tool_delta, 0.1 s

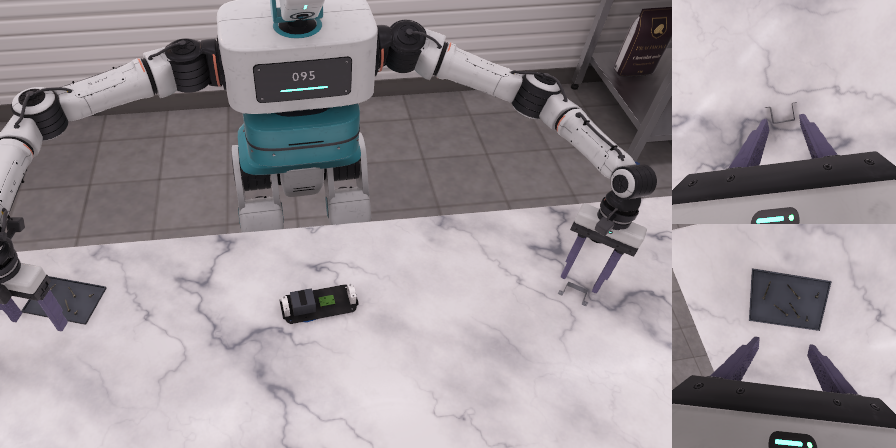R -596 1009 620, 0 100 0, 98 0 -21, 90. L 537 1024 733, -11 98 -17, -84 0 54, 57. Base. Camera 1821, 0 76 66, 100 0 0

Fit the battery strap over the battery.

L499500505500500499500 B500500500
